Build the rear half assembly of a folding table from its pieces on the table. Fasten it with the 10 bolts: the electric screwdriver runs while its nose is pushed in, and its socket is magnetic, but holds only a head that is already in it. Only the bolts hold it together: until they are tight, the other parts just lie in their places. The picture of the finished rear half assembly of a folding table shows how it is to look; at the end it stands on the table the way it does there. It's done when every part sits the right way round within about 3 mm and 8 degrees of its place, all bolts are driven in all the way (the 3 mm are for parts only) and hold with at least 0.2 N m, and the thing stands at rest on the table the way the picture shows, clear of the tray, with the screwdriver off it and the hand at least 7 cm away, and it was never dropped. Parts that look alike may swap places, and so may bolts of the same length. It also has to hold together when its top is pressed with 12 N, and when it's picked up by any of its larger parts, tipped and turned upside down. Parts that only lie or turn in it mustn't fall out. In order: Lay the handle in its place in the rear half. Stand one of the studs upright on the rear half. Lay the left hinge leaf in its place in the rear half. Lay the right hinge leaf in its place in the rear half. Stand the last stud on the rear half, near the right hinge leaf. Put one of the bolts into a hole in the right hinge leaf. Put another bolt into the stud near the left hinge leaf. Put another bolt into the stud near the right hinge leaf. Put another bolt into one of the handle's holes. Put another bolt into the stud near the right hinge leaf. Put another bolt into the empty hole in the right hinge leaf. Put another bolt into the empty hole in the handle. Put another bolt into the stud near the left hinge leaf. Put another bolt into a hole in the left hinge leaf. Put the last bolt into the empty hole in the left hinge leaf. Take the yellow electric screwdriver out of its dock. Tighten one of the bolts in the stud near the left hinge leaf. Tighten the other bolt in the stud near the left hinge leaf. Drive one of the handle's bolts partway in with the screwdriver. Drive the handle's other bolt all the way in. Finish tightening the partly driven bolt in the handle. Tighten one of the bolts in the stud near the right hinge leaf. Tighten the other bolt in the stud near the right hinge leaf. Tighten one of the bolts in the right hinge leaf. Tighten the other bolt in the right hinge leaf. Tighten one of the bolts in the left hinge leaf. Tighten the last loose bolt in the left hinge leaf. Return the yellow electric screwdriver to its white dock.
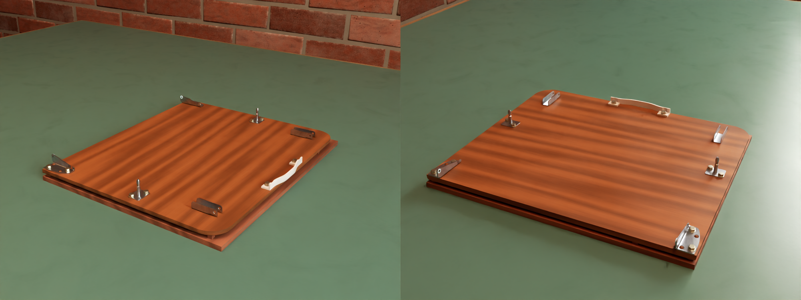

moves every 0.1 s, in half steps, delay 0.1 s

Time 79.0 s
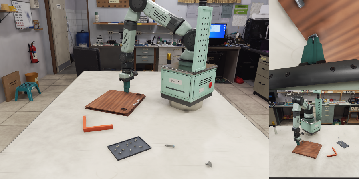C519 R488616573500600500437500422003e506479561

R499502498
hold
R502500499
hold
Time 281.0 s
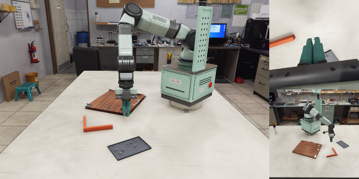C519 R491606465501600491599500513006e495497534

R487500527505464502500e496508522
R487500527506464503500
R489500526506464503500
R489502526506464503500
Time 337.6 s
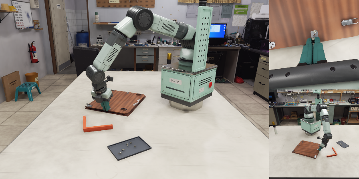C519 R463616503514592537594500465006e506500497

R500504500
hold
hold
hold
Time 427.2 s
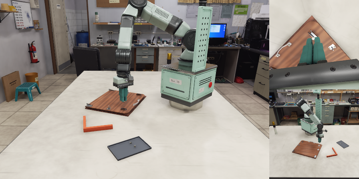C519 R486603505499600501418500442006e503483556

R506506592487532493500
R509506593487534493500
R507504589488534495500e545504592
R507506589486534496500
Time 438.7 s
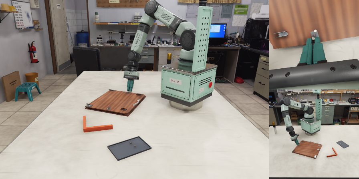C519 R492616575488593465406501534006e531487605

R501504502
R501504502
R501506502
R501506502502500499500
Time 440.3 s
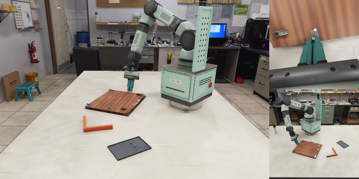C519 R492616575488593465406501534006e530486604

R497502499
R497504499
R500506500502500499500
hold
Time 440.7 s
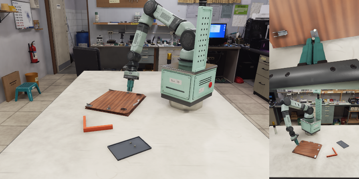C519 R492616575488593465406501534006e530486604

R500508500
hold
hold
R502506499502500499508
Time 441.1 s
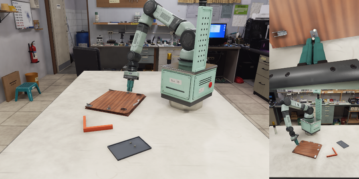C519 R492617575488593466406501534007e529486603

hold
hold
hold
R500504500
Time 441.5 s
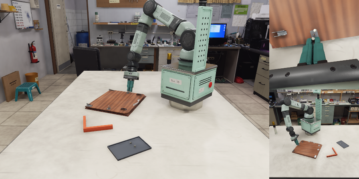C519 R492617575489593466406501534007e529486603

hold
hold
hold
hold
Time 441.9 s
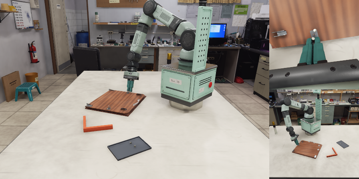C519 R492617575489593466406501534007e529487603

Re490498490
hold
hold
hold
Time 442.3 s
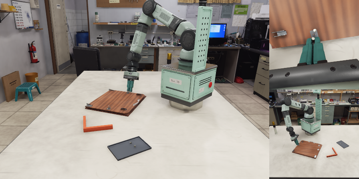C519 R492617575489593466406501534007e528486602

R503504501
R502504499
R501506497
R501504497
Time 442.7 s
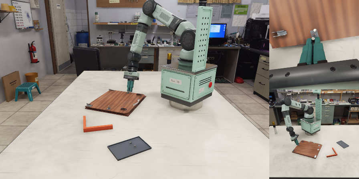C519 R492617575488593466406501534007e528486602

hold
hold
hold
hold
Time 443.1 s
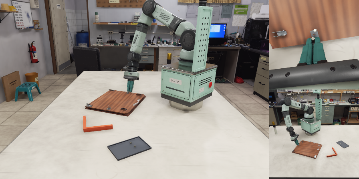C519 R492617575489593466406501534007e528486602

hold
R501504497499500498514
R501504497499500498504
R499500498500500500500
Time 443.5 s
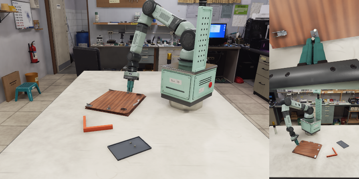C519 R492617575489593466406501534007e527486602

R500490500
R501478502
R502472508
R504472512
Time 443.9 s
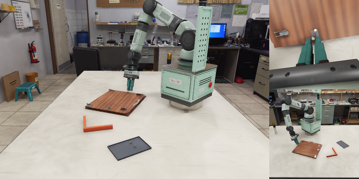C519 R492615575489593466406501534010e528484601

R504478512
R505486509
hold
R501498502
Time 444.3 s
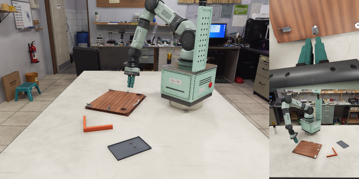C519 R493610577489593466406501534011e531480601

hold
hold
hold
hold
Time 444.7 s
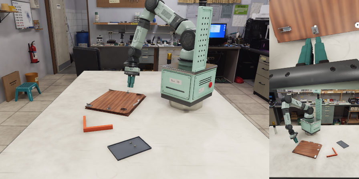C519 R493610577489593466406501534011e531480601

hold
hold
hold
hold
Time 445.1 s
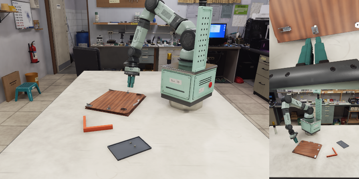C519 R493610577489593466406501534011e531480600

hold
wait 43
R500494500502496499500
R499488498504492498500
R497490499510482497500
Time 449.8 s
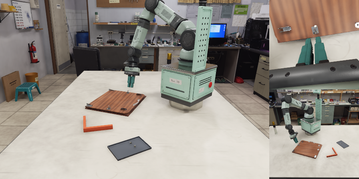C519 R493610577489594467406501533011e531479600

R497498499514474497500
R497500499517470498500
R497502499517468498500
R496504497517466498500
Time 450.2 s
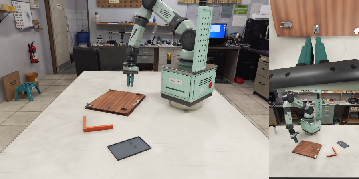C519 R493609577496596474401501517011e525476592

R495504498515466499500
R495502498514466501500
R495502498514468501500
R495502498514466501500
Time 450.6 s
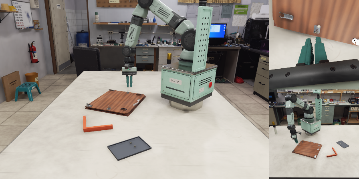C519 R492609577502599485400501492011e519475582

R493502499513466502500
R494504497511466503500
R494504497508466502500
R492502498506466503500
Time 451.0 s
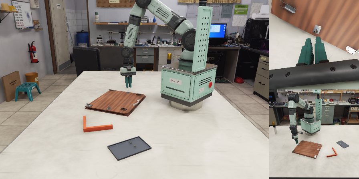C519 R490610577503600495406501466011e515474574

R492502498506464503500
R493504495506462503500
R493504495505464504500
R493504495504466503500
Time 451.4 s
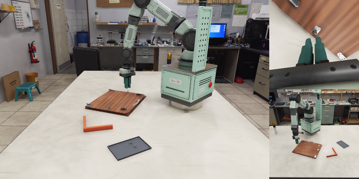C519 R488610576501600501418501443011e513474570

R494502497503470501500
R494502497501474502500
R495502496501480502500
R498502496500486500500
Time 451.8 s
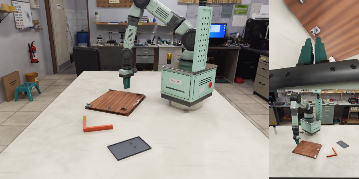C519 R487611575499600502432501427011e512475569

R499502498500490500500
R498500501
R500500500500498500500
hold
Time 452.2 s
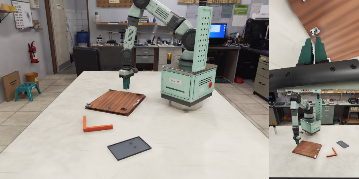C519 R487611575498600502440501420011e512475569

R500500500
hold
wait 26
R500506500
R500512500499500498500
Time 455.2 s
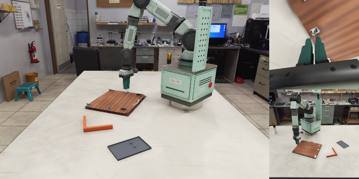C519 R487611575498600502440501420011e512475569

R500514500
R500514500
R500514500
R497514499
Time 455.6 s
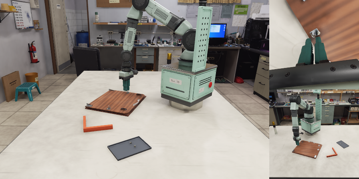C519 R487615575499600502440501420011e511477570

R497512499
R500512500
hold
R500504500
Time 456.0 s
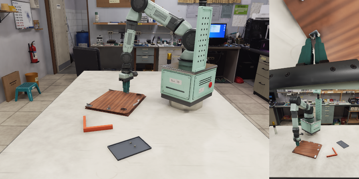C519 R486617575499600502440501420011e509480570

hold
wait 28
R502498499
hold
hold
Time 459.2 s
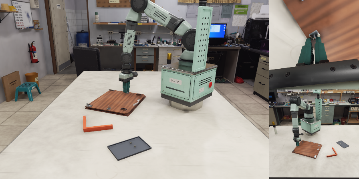C519 R487617574499600502440501420011e509480569

hold
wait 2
Re496500493
hold
R500500500500500500497
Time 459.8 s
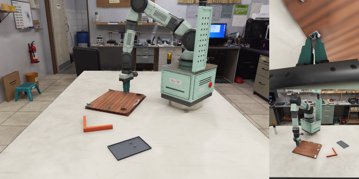C519 R487617574499600502440501420011e509480569

hold
hold
R500500500500500500497
hold
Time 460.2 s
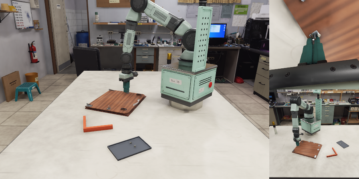C519 R487617574499600502440501420005e508480568

hold
R499500498500500500509
hold
hold
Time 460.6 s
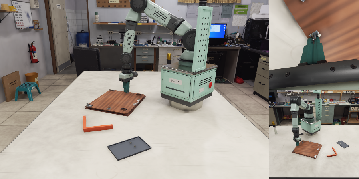C519 R487617574499600502440501420005e508480568

hold
hold
hold
hold
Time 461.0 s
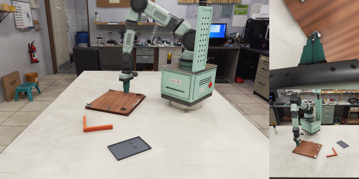C519 R487617574499600502440501420005e508480568

hold
hold
hold
hold
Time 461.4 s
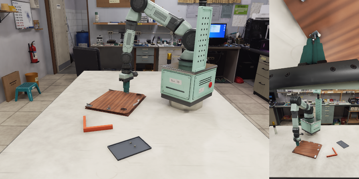C519 R487617574499600502440501420005e508480568

hold
hold
hold
hold
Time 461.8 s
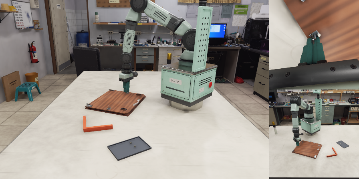C519 R487617574499600502440501420005e508480568

hold
hold
hold
hold
hold
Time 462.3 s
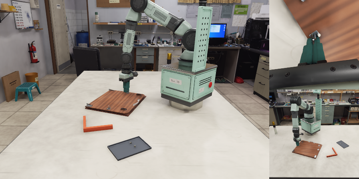C519 R487617574499600502440501420005e508480568

hold
hold
hold
hold
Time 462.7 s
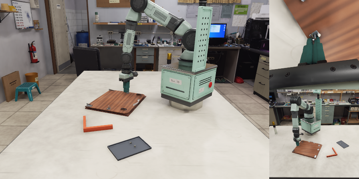C519 R487617574499600502440501420005e508480568

hold
hold
hold
hold
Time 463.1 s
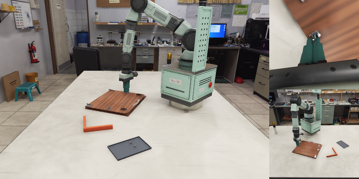C519 R487617574499600502440501420005e508480568

hold
hold
hold
hold
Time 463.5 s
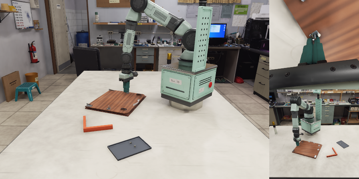C519 R487617574499600502440501420005e508480568

hold
hold
hold
hold
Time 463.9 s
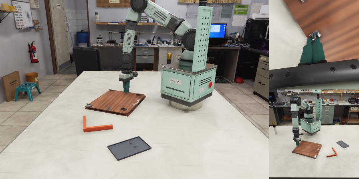C519 R487617574499600502440501420005e508480568

R498498501
R495496503
R495488503
R497476504
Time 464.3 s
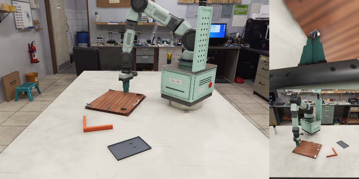C519 R486616575499600502440501420005e509480569

R499472503
R498476501
R500486500
hold
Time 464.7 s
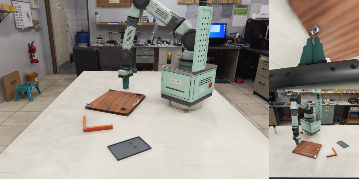C519 R486611575499600502440501420005e511475569

hold
hold
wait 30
R496498497500498500500
R492498493500492500500
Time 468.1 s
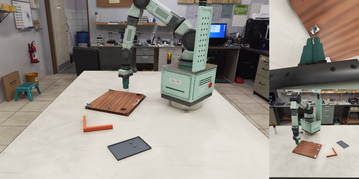C519 R486611575499600502440501420005e512475569

R484500488500482500500
R479502482500474500500
R474502477500468500500
R469502476500466500500
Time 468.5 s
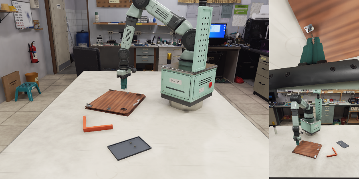C519 R482611572499600502453501412005e511476568

R466502475500464500500
R469502476498466501500
R469504476498464501500
R469506476500464500500
